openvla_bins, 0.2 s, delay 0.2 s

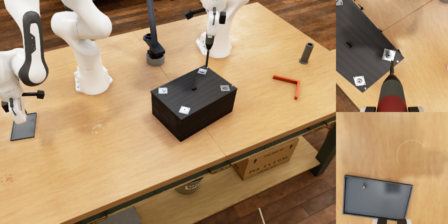R -590 6 1251, 8 68 72, 38 65 -66, 11. L 173 -333 1256, -3 70 71, 9 -71 70, 36. Camera 998, 0 -70 -71

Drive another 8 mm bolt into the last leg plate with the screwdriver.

121 130 144 126 125 129 35 128 128 128 128 128 128 1
